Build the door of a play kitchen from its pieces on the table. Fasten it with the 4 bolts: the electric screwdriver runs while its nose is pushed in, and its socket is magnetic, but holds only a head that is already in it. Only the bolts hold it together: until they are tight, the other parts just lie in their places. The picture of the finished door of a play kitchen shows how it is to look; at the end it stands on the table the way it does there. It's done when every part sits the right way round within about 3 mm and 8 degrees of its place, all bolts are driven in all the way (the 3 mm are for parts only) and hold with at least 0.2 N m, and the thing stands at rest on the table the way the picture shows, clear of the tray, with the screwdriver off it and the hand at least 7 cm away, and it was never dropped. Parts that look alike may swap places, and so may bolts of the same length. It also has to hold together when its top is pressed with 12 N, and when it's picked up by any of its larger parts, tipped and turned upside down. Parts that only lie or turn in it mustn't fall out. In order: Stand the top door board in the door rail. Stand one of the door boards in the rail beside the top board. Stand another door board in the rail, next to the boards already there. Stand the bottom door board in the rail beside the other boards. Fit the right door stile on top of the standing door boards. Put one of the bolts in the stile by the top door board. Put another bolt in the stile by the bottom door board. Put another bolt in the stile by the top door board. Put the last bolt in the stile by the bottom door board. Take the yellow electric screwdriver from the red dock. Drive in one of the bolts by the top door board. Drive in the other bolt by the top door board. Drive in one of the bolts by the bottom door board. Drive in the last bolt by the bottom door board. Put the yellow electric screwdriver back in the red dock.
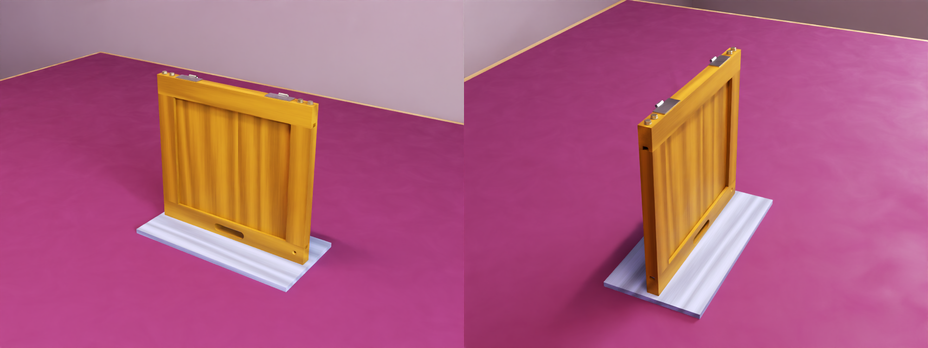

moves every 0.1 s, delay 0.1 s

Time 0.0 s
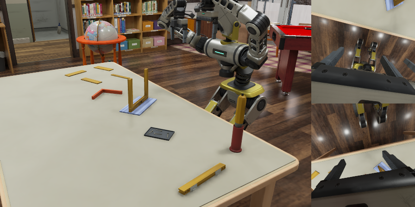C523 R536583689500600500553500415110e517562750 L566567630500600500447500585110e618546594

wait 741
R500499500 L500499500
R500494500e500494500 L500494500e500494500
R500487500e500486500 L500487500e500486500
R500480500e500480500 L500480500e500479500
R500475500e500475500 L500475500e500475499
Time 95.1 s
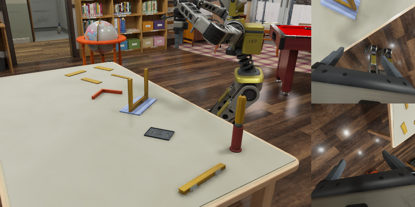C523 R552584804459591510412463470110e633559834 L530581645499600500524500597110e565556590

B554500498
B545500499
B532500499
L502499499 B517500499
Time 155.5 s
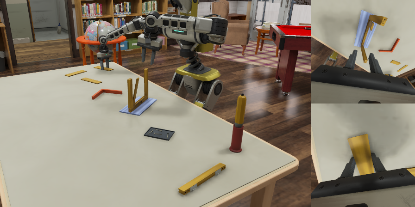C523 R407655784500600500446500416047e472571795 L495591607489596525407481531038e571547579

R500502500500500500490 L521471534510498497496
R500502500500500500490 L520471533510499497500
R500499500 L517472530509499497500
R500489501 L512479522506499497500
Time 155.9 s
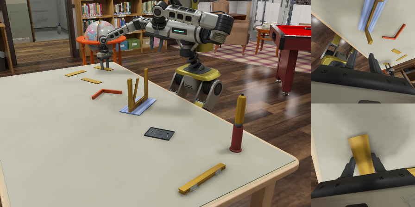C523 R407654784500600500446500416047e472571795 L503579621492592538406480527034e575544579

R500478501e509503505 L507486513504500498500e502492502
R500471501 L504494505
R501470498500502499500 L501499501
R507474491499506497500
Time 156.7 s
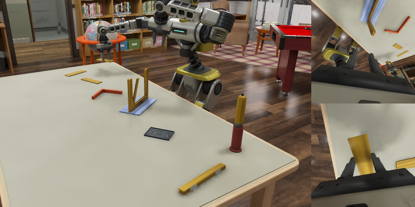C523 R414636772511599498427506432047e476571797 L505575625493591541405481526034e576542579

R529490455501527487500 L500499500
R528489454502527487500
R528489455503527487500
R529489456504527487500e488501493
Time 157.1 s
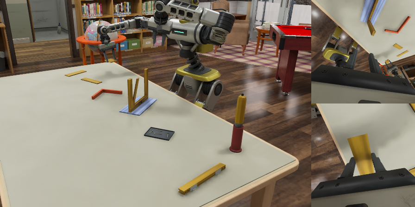C523 R427631753527596493409524466047e472570795 L505575625493591541405481526034e575543580

R529489456506526486500
R529490456507526485500
R529491456507526485500
R530491457508525486500
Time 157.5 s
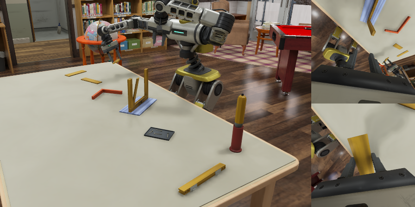C523 R440627734544589489411544505047e466570791 L505575625493591541405481526034e575543580

R530489457510524485500
R531488456511524485500
R531489456512524485500
R530490456513523484500e480495481
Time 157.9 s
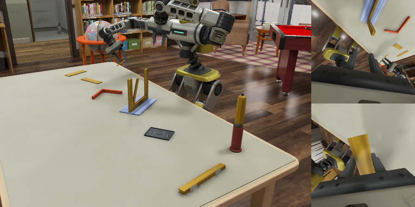C523 R453622715558580485431558543047e458569785 L505575625493591541405481526034e575543580

R529489456514522484500
R529487456515521484500e478495475
R529487456515520484500
R528489455516519483500e479497470
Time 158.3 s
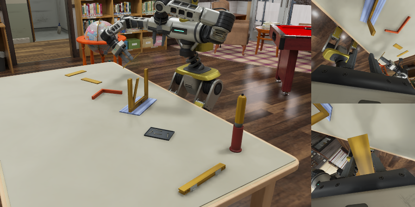C523 R466617697571568482463558573047e449567774 L505575625493591541405481526034e576541579

R528491455517518483500 Le500503501
R527490453518518484500e480497463
R527489454519517483500 Le499504501
R526487455519516483500e484493459
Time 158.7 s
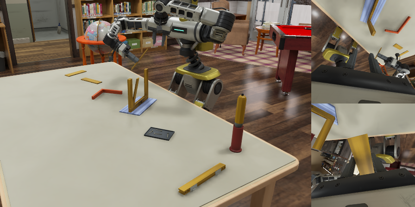C523 R478612677582554479497540592047e440567759 L505575625493591541405481526034e576541579

R526488456520514482500 Le500504501
R526487455520513483500e489495457
R528489456521513483500 L500501500e500504501
R527488455521512483500e494499455
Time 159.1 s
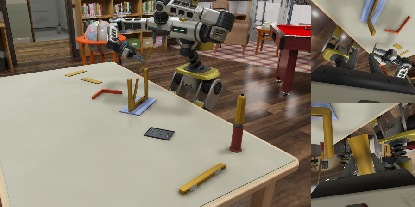C523 R491607658590538477522507597047e435567740 L505575625493591541405481526034e576541579

R527490456522510482500
R524489459521508483500
R521492465518507486500
R515494474513505490500
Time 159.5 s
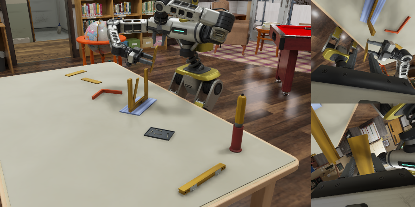C523 R502603641594523476530471591047e435569722 L505575625493591541405481526034e575542579

R509497484508503493500
R503499492
R501500498501501499500
R500500500
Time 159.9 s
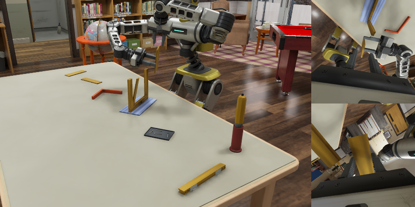C523 R504602637595519475531462587047e436570718 L505575625493591541405481526034e575542579

hold
hold
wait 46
L500500500500500500492
L500506503
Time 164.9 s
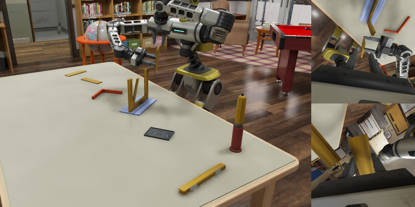C523 R504602637595519475531462587047e436570718 L505575625493591541405481526030e575542579

L500513507500499500491
L499519509
L498521509
L498517507
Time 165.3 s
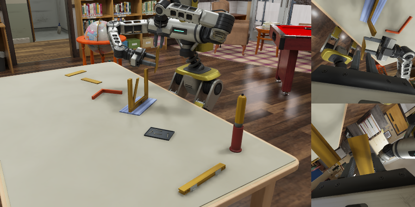C523 R504602637595519475531462587047e436570718 L505581628493591541405481525017e575545578

L498511505
L499506503
L499503502
hold
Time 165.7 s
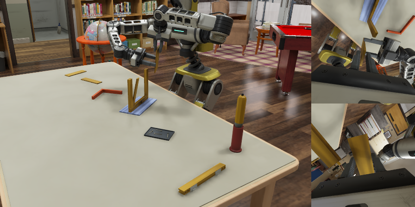C523 R504602637595519475531462587047e436570718 L504585630493591541405481525017e574546578

hold
L500500500501500500482
hold
hold
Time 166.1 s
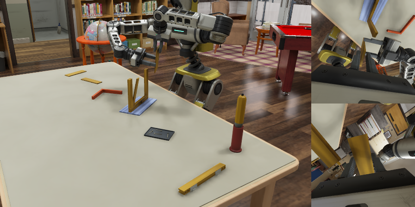C523 R504602637595519475531462587047e436570718 L504586630493590542405481525017e574546578

hold
hold
hold
hold
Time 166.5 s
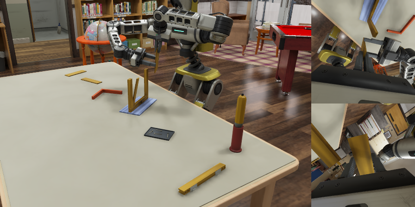C523 R504602637595519475531462587047e436570718 L504586630493590542405481525004e574546578

R500500500 L500500500500500501500
R500500500500500500524
hold
hold
hold
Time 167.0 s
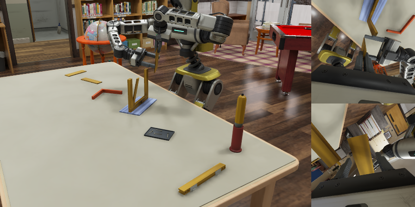C523 R504602637595519475531462587071e436570718 L504586630492590542405480525004e574546578

R496499501
R483498504
R470497508
R463500514500501503500
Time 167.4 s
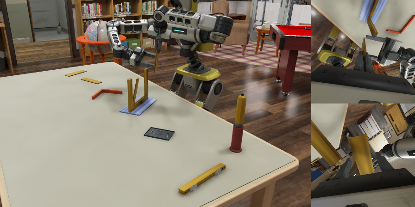C523 R499601638595519475531462587071e435569721 L504586630492590542405480525004e574546578

R460504519500501506500 L500502496499500501500
R460509525501501509500 L499508482496500504500
R460513529501501511500 L498515469493501507500
R461513530501501512500 L498521460490501508500
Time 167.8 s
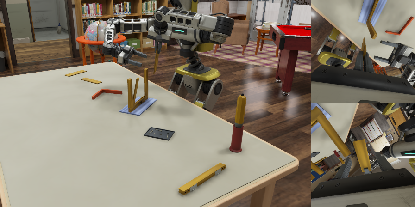C523 R482604647592529473536465586071e435566733 L504588625489592539406478526004e578548577

R462513529501501512500 L497525457489501509500e521509497
R461515529501501512500e503492522 L494528456489501510500
R460517529501501512500 L491529457489501509500
R462517529502501512500 L490529462490501508500
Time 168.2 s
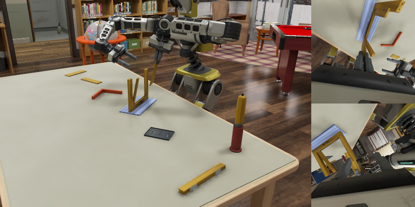C523 R465610660585545472544471585071e436563744 L502599606476594524410469532004e585554576

R463517529502501513500 L490528470491501507500
R463517528501501513500 L489523480493500505500
R461516528501500513500 L487517489496500503500
R461516527502500512500 L486511498
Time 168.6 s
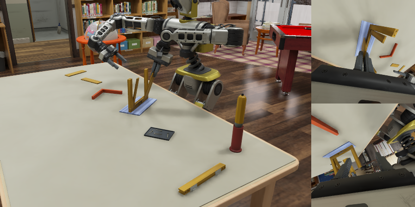C523 R448617673574560471550479584071e438563751 L497610595469594514413466536004e585558575

R461516527502501512500e503497509 L486507503e486498500
R461516528502501512500 L487506505
R460516529502501513500 L489505505
R460516529502501513500 L493504503
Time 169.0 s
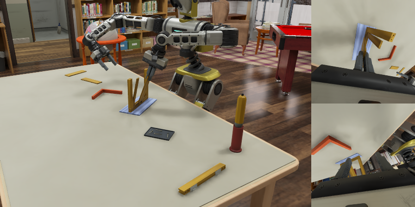C523 R431624685562574472554486583071e439563756 L492614596468594513414465537004e579558575

R459515529502500513500 L495502502
R460516530502500512500
R461516531502501512500
R464516530502501512500
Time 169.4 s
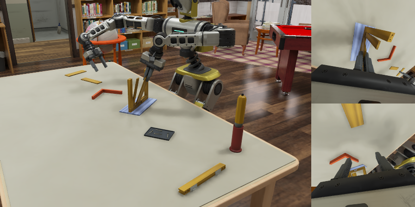C523 R413631698547584474557494582071e440564758 L490615597468594513414465537004e578558575

R469514526502500511500
R477509518501500508500
R485504511501500505500
R493502505
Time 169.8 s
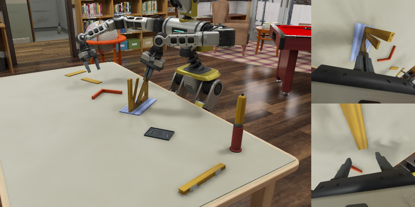C523 R401636708535590475557500582071e440565759 L490615597468594513414465537004e578558575

hold
R500500499
hold
hold
hold
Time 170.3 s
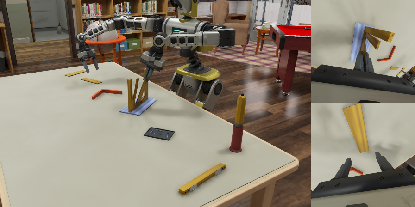C523 R400636708534591476557500582071e440565759 L490615597468594513414465537004e578558575

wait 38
L498500501
L495501502
L494502503
L494502503
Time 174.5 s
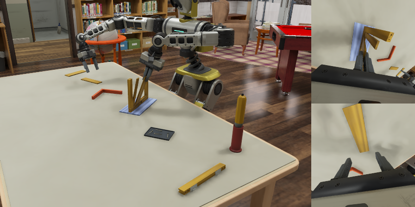C523 R400636708534591476557500582071e440565759 L488615597468594513414465537004e576558575

L496502502
L498503501
L500503500
L501502499
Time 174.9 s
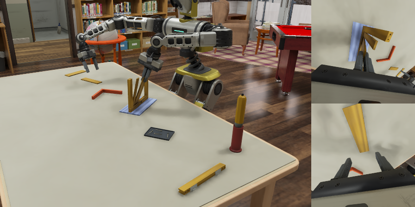C523 R400636708534591476557500582071e440565759 L487616598468594513414465537004e575559575

L502501499
L502501499
hold
L501501500
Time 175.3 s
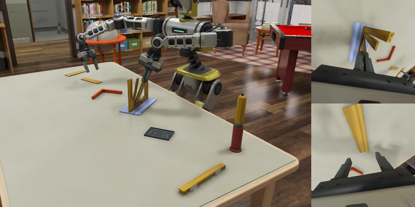C523 R400636708534591476557500582071e440565759 L487616597467594513414465537004e576559575

L499501501499500498500
L497501502498500495500
L492499503496500492500
L489499504495500490500
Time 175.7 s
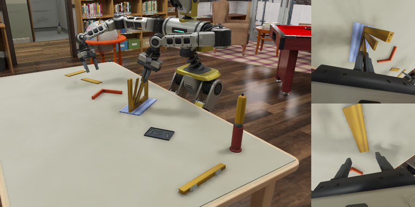C523 R400636708534591476557500582071e440565759 L486616598473596511412471537004e571558576

L488499503495500490500
L489499503496499492500
L492499501497499495500
L495499499498500498500
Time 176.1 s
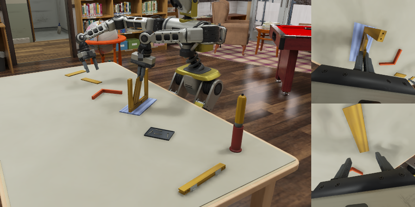C523 R400636708534591476557500582071e440565759 L482616600485599506409483538004e561555579

L498500498
L499500498
hold
hold
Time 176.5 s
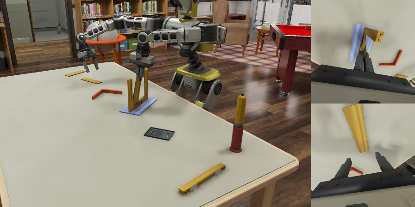C523 R400636708534591476557500582071e440565759 L481615599486599506409485538004e559555580

L499500499
hold
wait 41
L500500499499500500531
hold
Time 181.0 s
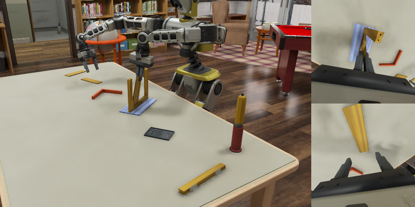C523 R400636708534591476557500582071e440565759 L481615599486599505409485538019e559555580

hold
hold
hold
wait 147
R498500503500502500500 L500499500
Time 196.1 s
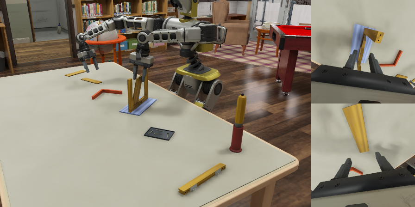C523 R400636708534591476557500582071e440565759 L481615599486599505409485538035e559555580

R491501512502510501500 L501493500
R484502522504519502504e505497511 L502486500
R479502529505526503500 L503482500
R476501532505529504500 L503480500
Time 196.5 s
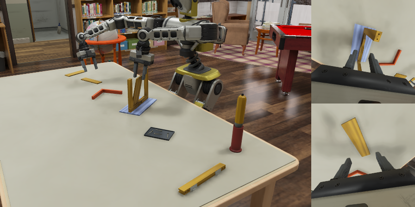C523 R394636716525593473576499565075e442564763 L482610599485599505409485538035e560552580

R475501535504530503500 L503480499
R475500535503531503500 L502481498
R477499535502532502500 L502487498
R478498535501531502500 L502493498
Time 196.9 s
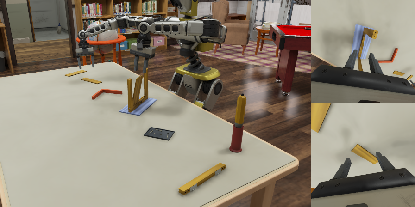C523 R384636731508595469597500524075e446565770 L483603598486599505409485538035e561549580

R477499536500531502500 L501497499
R476500536498531502500
R476501535497531502500
R476500534496531502504 L500500500
